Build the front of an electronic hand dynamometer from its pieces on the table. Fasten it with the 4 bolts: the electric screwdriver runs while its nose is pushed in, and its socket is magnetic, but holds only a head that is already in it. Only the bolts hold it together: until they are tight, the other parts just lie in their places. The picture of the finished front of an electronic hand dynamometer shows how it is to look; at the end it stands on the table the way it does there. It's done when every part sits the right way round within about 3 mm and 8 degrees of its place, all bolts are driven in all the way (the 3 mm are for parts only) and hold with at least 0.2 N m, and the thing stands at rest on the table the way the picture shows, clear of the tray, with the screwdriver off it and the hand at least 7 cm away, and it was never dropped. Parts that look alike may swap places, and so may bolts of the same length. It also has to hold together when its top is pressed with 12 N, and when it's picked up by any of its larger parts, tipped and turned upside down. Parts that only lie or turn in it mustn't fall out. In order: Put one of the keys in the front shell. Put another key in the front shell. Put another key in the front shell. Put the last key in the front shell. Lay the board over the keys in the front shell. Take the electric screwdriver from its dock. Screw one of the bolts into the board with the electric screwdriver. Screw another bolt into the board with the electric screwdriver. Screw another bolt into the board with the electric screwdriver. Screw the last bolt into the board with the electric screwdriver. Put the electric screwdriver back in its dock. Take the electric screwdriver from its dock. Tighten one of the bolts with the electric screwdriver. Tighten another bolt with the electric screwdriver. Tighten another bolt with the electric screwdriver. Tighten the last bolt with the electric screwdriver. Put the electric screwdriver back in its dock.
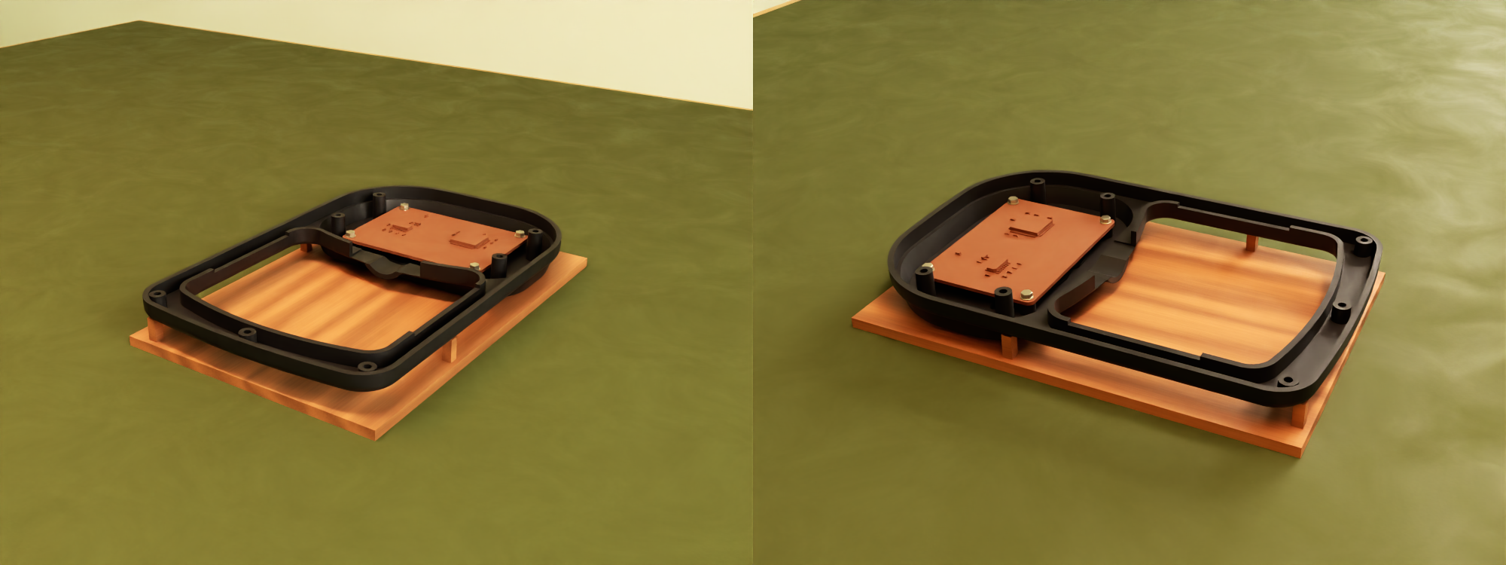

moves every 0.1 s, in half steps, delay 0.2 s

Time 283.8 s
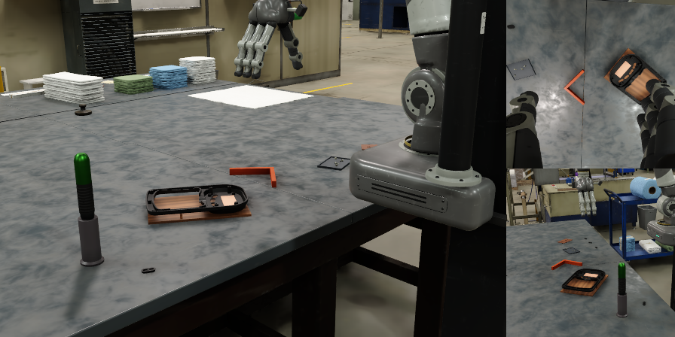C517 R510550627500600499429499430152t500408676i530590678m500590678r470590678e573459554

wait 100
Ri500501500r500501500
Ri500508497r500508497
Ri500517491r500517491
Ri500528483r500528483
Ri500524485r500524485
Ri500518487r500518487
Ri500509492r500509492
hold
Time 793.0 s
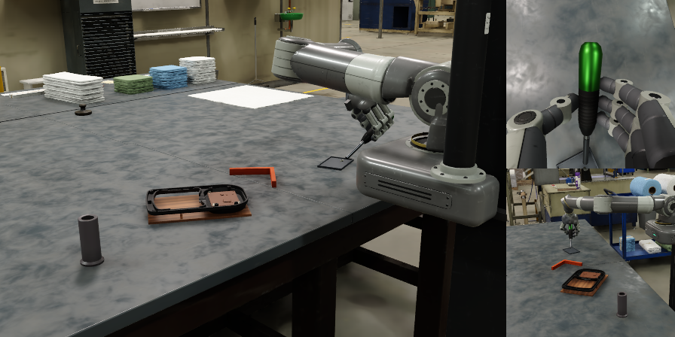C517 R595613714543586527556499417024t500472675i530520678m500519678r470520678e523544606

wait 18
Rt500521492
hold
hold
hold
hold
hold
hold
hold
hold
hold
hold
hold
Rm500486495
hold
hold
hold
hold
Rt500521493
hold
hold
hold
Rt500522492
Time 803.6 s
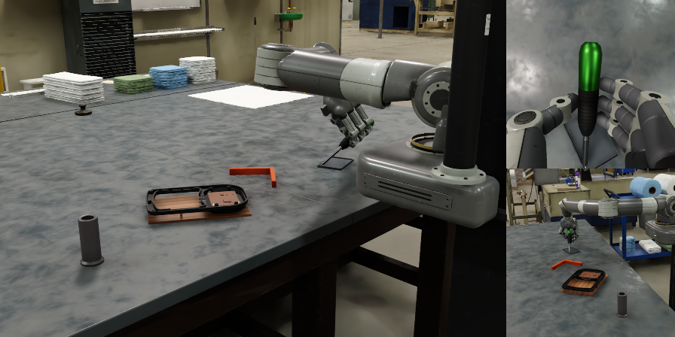C517 R576615703543587525553499415024t500472675i530519677m500519678r470519678e512546592

R490498502500490498500
R490500502502490500500
R494500499
R495498495
R493498495
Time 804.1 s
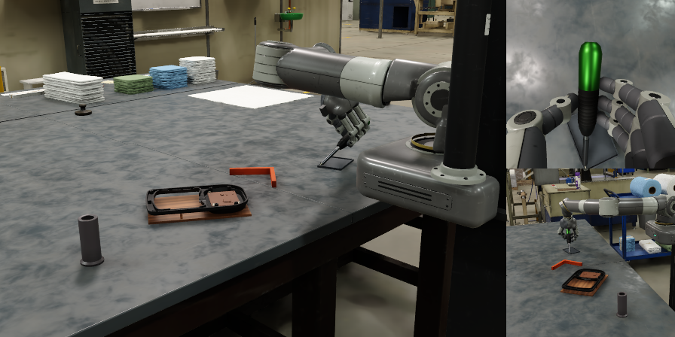C517 R574615703541586529559499420024t500472675i530519677m500519678r470519678e511545591

R495500495
R495502495
R493502497498502498500
R494500499490506492500
R492502502483512487500
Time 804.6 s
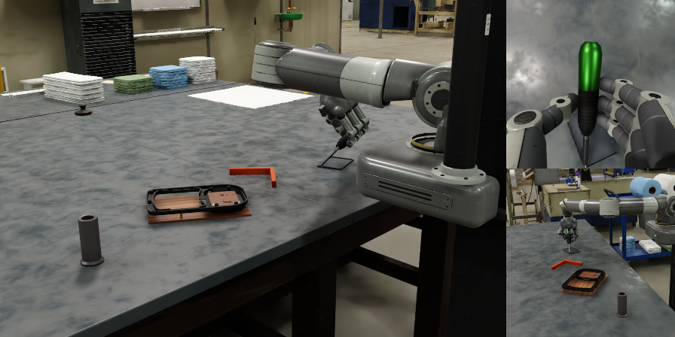C517 R573615703542586529559498419024t500472675i530519677m500519678r470519678e510545590

R492502502481514486500
R494502501486510491500
R498504498501498506500
R501506496516486519500
R503506495522482526500
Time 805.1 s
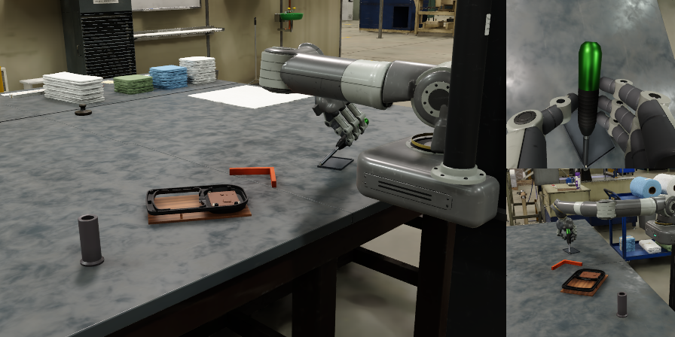C517 R572615703551585515552484416024t500472675i530519677m500519678r470519678e515549596

R503510495522484526500
R503512497520484526500e498452482
R503508497515486523500
R502504502504496509500
R501498504492506493500
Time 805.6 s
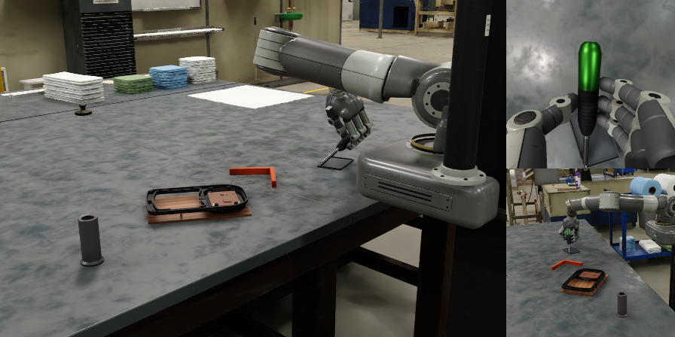C517 R574617703527589537564512424024t500472675i530519677m500519678r470519678e512538590

R495494503484512483500
R492490502480514476500
R492490502480516474500
R492490502480518474500
R494492501478518474500
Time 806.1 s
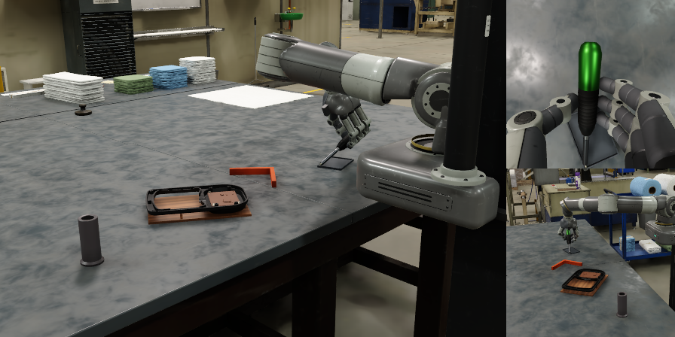C517 R574616704539589525559496419024t500472675i530519677m500519678r470519678e513541593

R495494503479516478500
R494498501487512486500
R496498499492508492500
R495498497493506495500
R496500499490506494500
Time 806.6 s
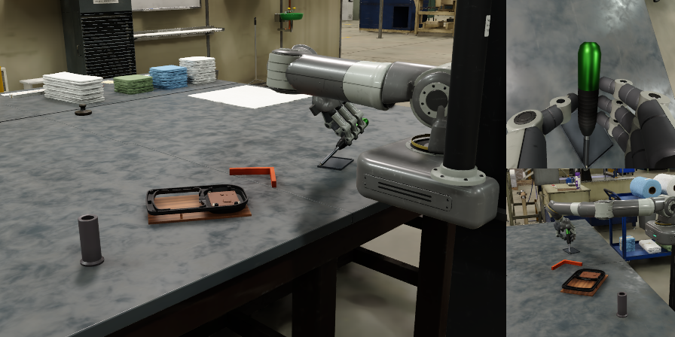C517 R572615703558582503544472415024t500472675i530519677m500519678r470519678e520551603

R496502501485510489500
R497502503488510490500
R500504500501498506500
R503504497516486519500i500489496
R503502495522484524500
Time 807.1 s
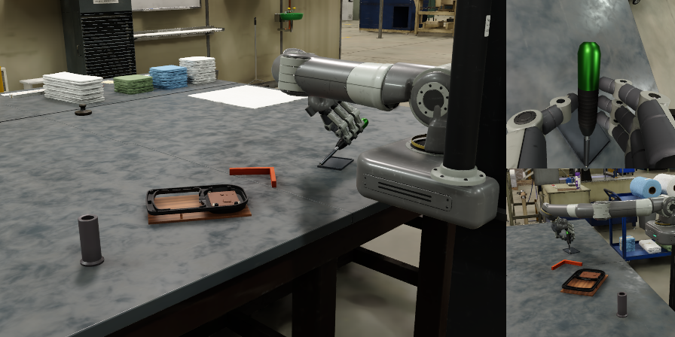C517 R572615704562578492537462415024t500472675i530518677m500519678r470519678e526553610

R503504495522484526500
R503506495522484526500
R503506495522486524500e476466464
R504502499514490515500
R502500502508494507500
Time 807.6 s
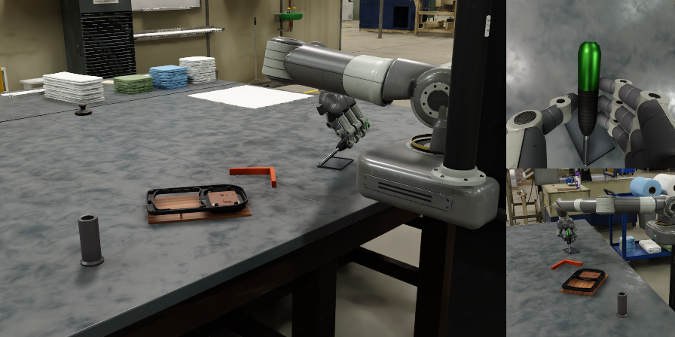C517 R573617703542589516555489417024t500472675i530519677m500519678r470519678e517544599

R504498501507498503500
R507492503507498503500
R509488504
R509486504505500497500
R509482504507500492500
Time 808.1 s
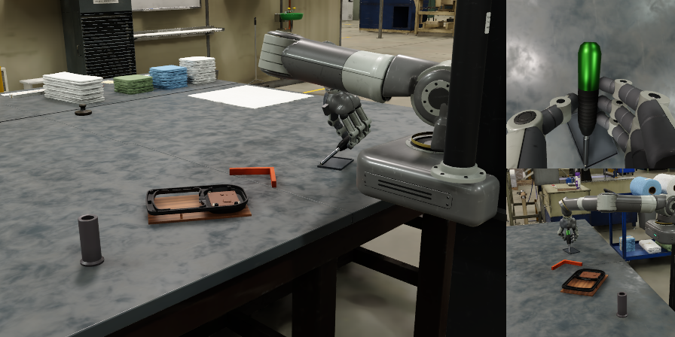C517 R575617704536590524560498420024t500472675i530519677m500519678r470519678e515540596

R507480505507500492500
R505484505505500493500
R505490503503500495500
R502494502503500497500
hold
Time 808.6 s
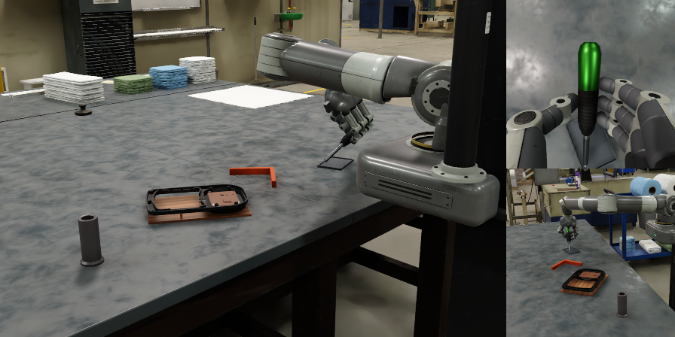C517 R577613706541587528560498420024t500472675i530519677m500519678r470519678e514541594

hold
hold
hold
hold
hold
hold
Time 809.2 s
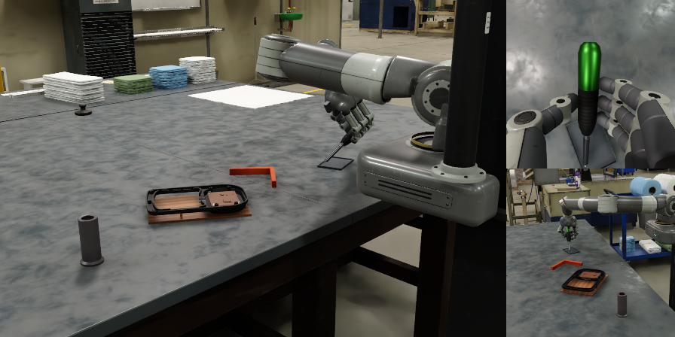C517 R577613706541586529559499420024t500472675i530519677m500519678r470519678e513542594

hold
hold
hold
R500498500
hold
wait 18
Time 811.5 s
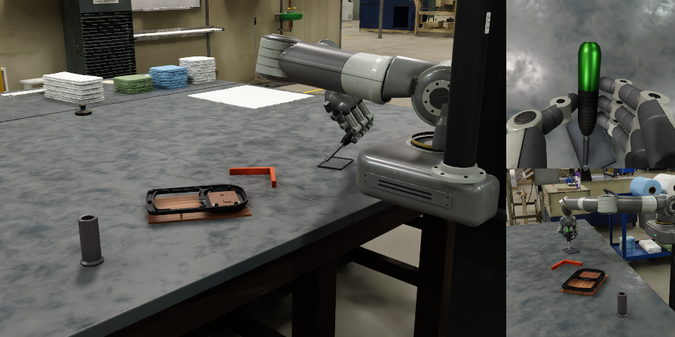C517 R577613706541586529559499420024t500472675i530519677m500519678r470519678e513542594

hold
hold
hold
Rr500487495
hold
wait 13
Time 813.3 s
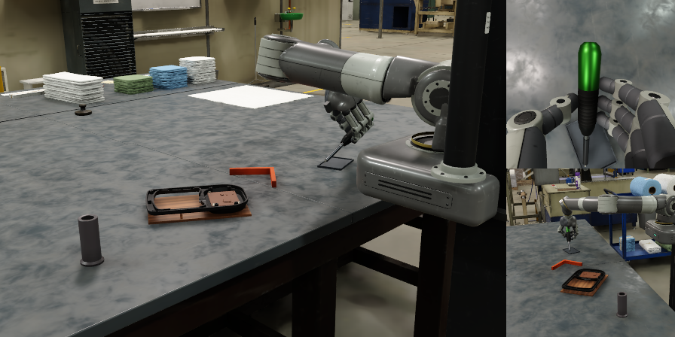C517 R577613706541586529559499420024t500472675i530519677m500519678r470519678e513542594

hold
hold
hold
hold
hold
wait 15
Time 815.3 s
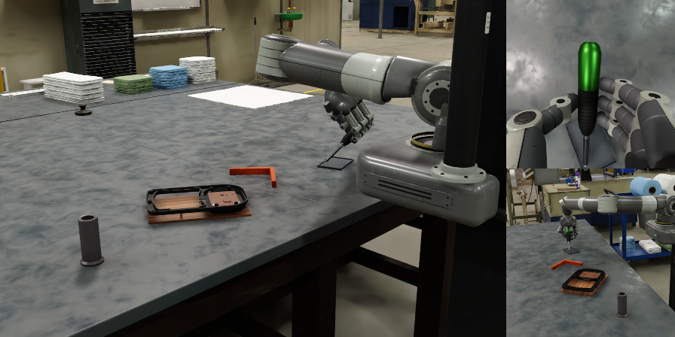C517 R577613706541586529559499420024t500472675i530519677m500519678r470519678e513542594

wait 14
Ri500490496
hold
hold
hold
hold
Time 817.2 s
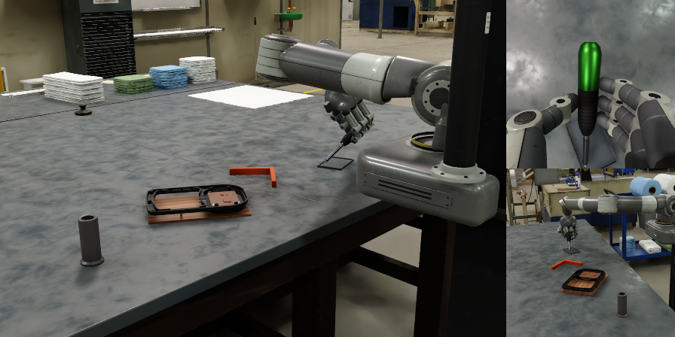C517 R577613706541586529559499420024t500472675i530519677m500519678r470519678e513542594

hold
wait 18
Rm500486494
R496494499500498500500
R489486498500492500500
R479476498502486498500
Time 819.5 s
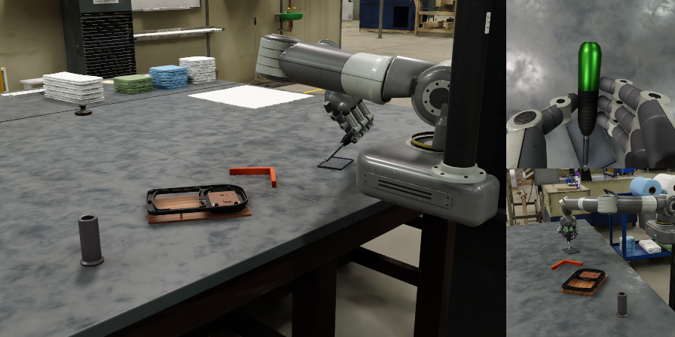C517 R577613706541586529560499420024t500472675i530519677m500519678r470519678e513542594

R469468497503482497500
R458462495503476497500
R449458493503470495500m500486495
R445458490505468495500i500490497
R444464488505466497500
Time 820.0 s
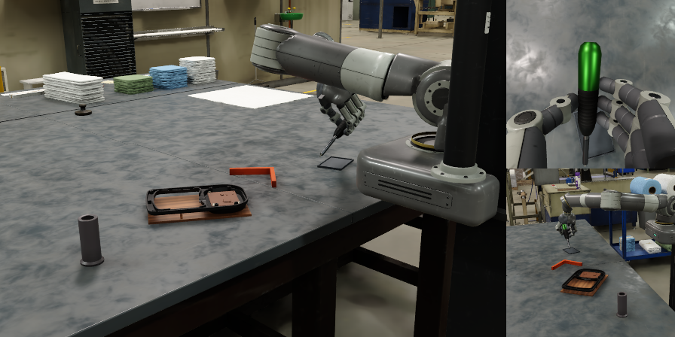C517 R569605706537585538573499432024t500472675i530519677m500519678r470519678e511536587

R444472486505466497500
R443478484505466497500
R440484480505466497500i500489496e495464450
R440488476506466499500
R439490474506466499500
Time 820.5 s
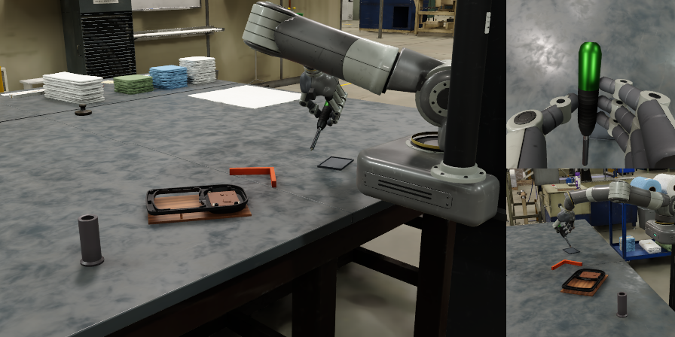C517 R552597702525581553591498459024t500472675i530519678m500519678r470519678e507524574

R441490472506466499500
R442492470506466499500
R442492468506466501500
R443490465506466501500e526440468
R447490462506466501500
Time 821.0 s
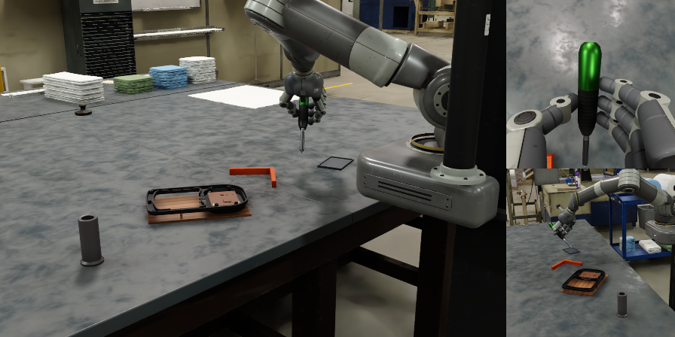C517 R535595695507577563600498491024t500472675i530519677m500519678r470519678e509510561

R446490460506466501500
R447492462507466503500e524464476
R446492460507466503500
R448494458507466503500
R449492456507466505500
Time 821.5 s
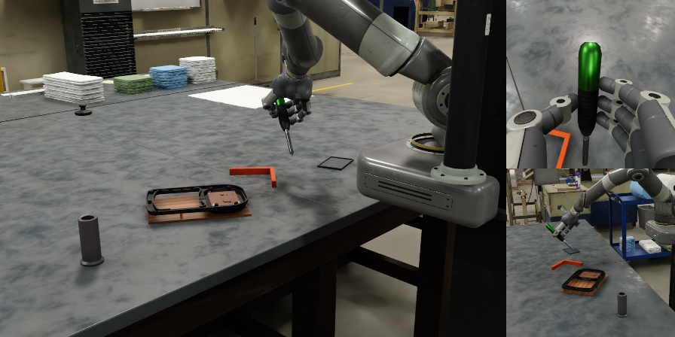C517 R519593685485573567597499524024t500472675i530519677m500519678r470519678e516496553

R451492455510466506500
R452490457511468506500
R452488459512468508500
R453488463512468510500
R455488471512468510500
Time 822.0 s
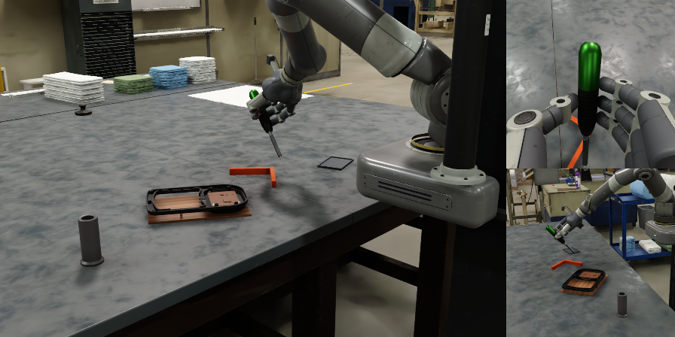C517 R504590673461565565585499553024t500472675i530519677m500519678r470519678e516495544

R453488473511468512500
R458490474511468512500
R462490474511468514500
R466490475509468514500
R472492473507468515500
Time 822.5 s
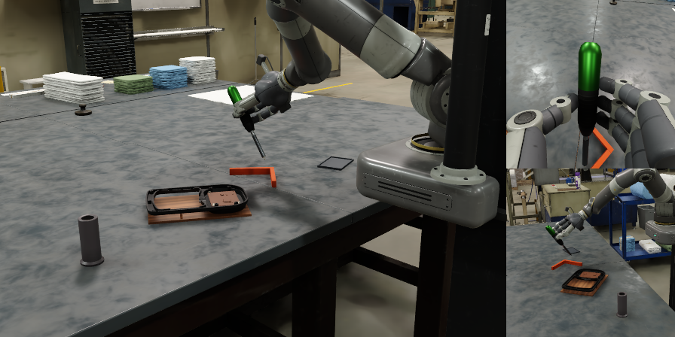C517 R490587665437553556565498576024t500472675i530519677m500519678r470519678e515497544

R477492470507468515500
R482492465505468515500
R487492460505468515500e507502550
R493494457504468518500
R498496453504466518500
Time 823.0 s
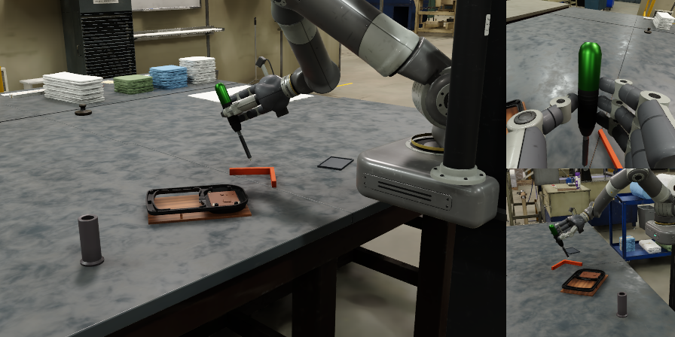C517 R483584655416539538541499591024t500472675i530519677m500519678r470519678e516497554

R503496450501466516500
R509496447499468516500
R510498441499466516500
R511502438499466516500
R513506436498466517500
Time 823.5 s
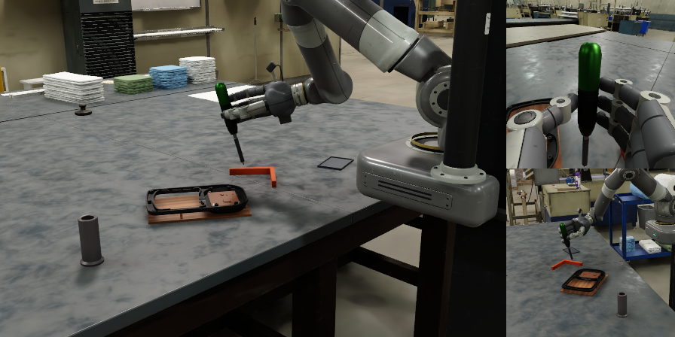C517 R482583641404523513513499599024t500472675i530519677m500519678r470519678e520496567

R513508436498466517500
R510508443496466517500
R507512449495466515500
R504514460495470513500
R500514473494476511500r500488496
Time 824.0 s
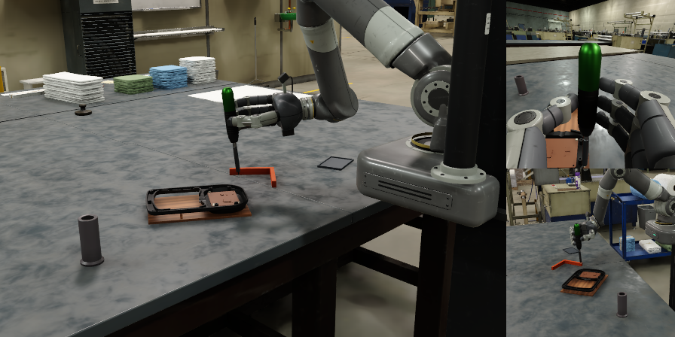C517 R485584623402508484483499599024t500472675i530519677m500519678r470519678e531495585

R501516484496480509500
R502520489497486507500e507528531
R501518496498492502500
R500516498
R500512500500498500500
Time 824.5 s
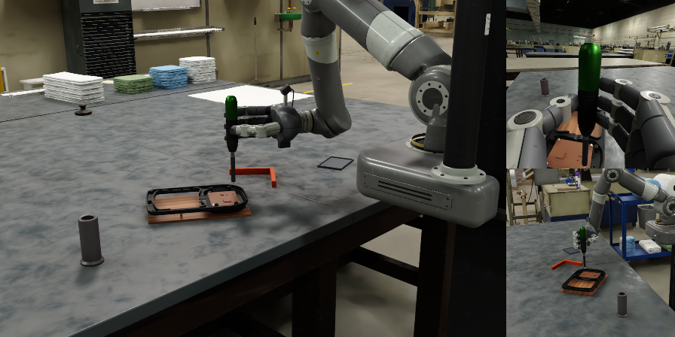C517 R485589617406498467467500594024t500472675i530519677m500519678r470519678e536501598

R500510500
hold
hold
R502500500
hold
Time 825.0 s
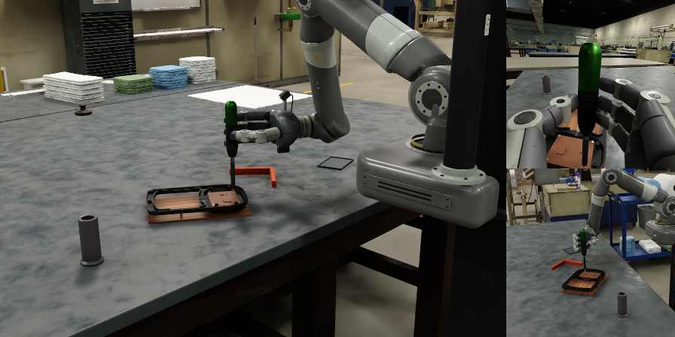C517 R485591617406498465465500594024t500472675i530519677m500519678r470519678e536504600

hold
hold
hold
hold
hold
hold
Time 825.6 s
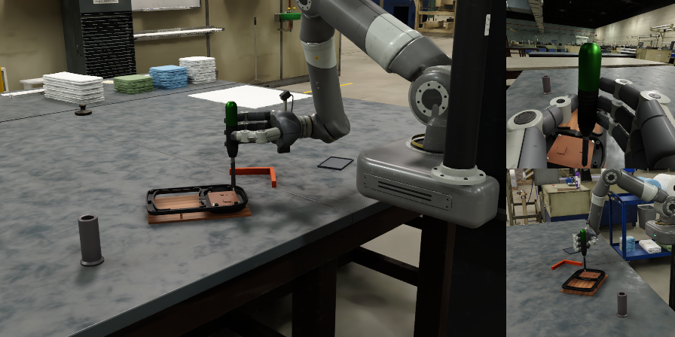C517 R485592617406498465465500594024t500472675i530519677m500519678r470519678e536504600

hold
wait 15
R500498500
R498498502
R499500506
R499502506
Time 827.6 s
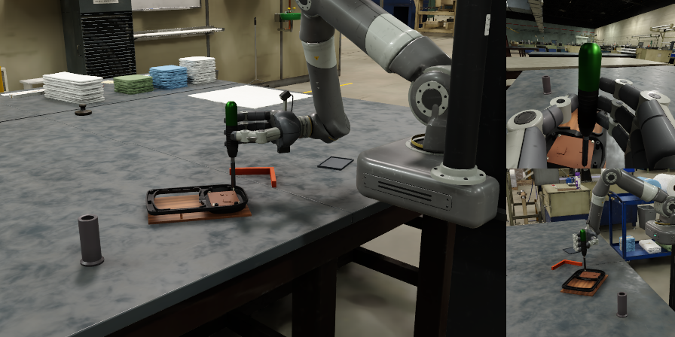C517 R485591617406498465465500594024t500472675i530519677m500519678r470519678e536504600

R499502504
hold
R500500500
hold
hold
hold
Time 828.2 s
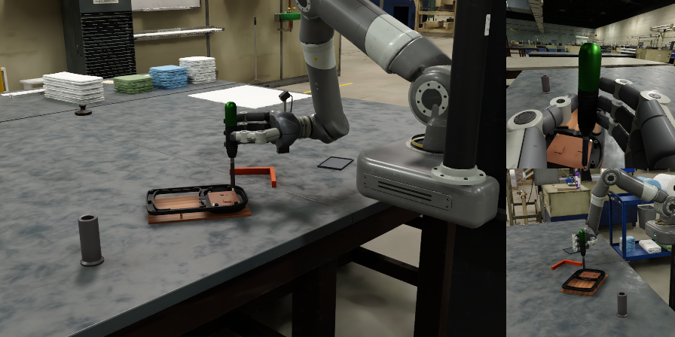C517 R485592618406498465465500594024t500472675i530519677m500519678r470519678e536505601

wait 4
R500500500
R500502500
R502502502
hold
hold
R500500500
hold
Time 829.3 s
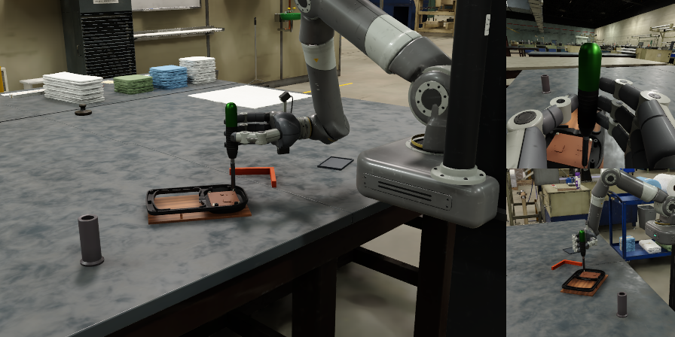C517 R485593619406498465465500594024t500472675i530519677m500519678r470519678e536505601

hold
R500498498
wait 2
R502500500
hold
R502498502
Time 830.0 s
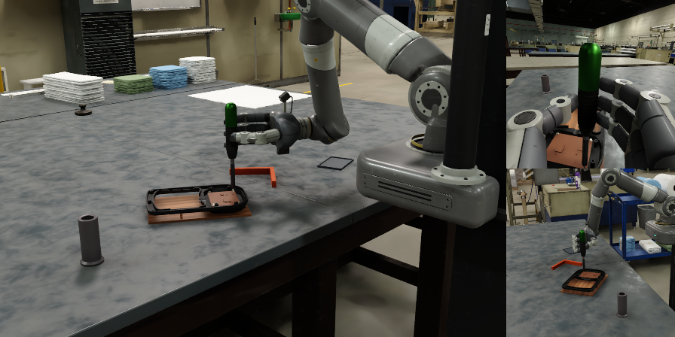C517 R485593618406498465465500594024t500472675i530519677m500519678r470519678e536505601

R500498502
R498500502
R498500500
R498500498
R499498496
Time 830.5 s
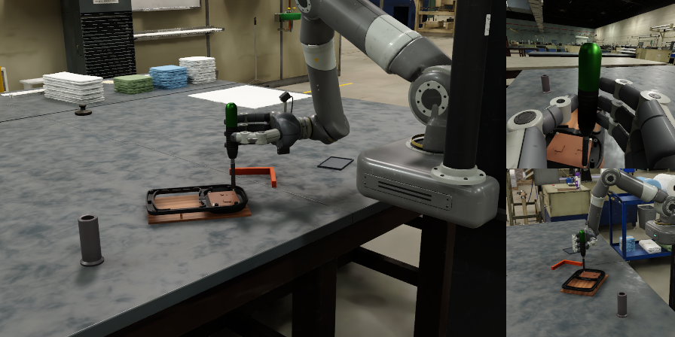C517 R485593619406498465465500594024t500472675i530519677m500519678r470519678e536506601

hold
R502498498
R504500499
hold
R500500502
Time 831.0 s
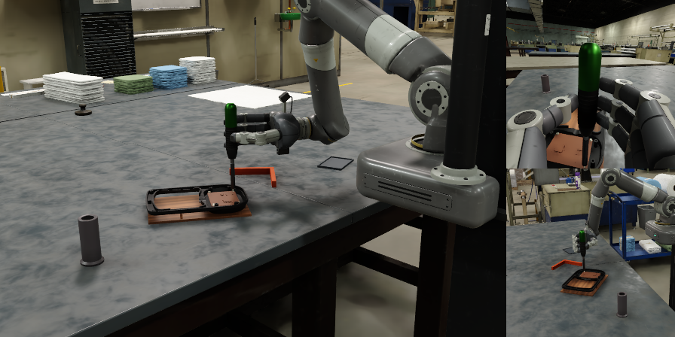C517 R485593618406498465465500594024t500472675i530519677m500519678r470519678e536505601

R498500502
hold
hold
hold
hold
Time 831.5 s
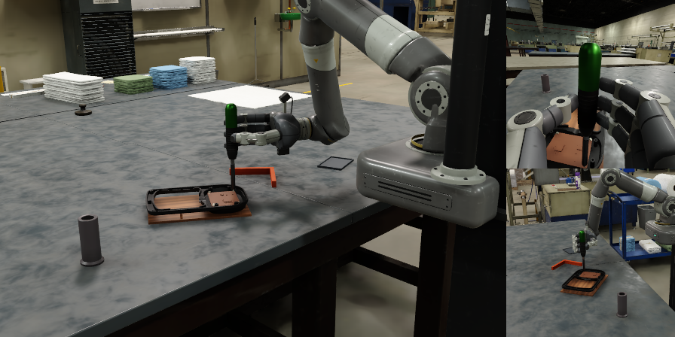C517 R485593619406498465465500594024t500472675i530519677m500519678r470519678e536506601

hold
hold
hold
hold
hold
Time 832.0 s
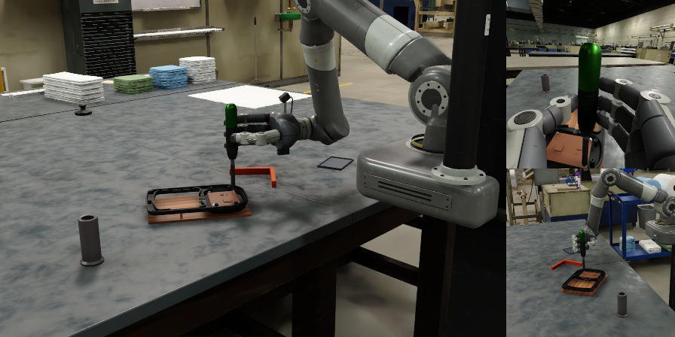C517 R485593619406498465465500594024t500472675i530519677m500519678r470519678e536506601

hold
hold
hold
hold
hold
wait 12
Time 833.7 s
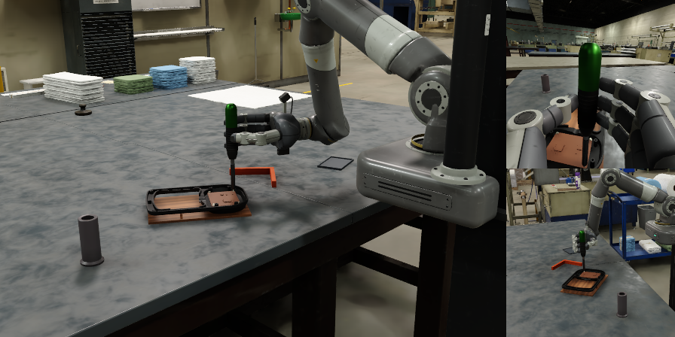C517 R485593619406498465465500594024t500472675i530519677m500519678r470519678e536506601

hold
hold
hold
hold
hold
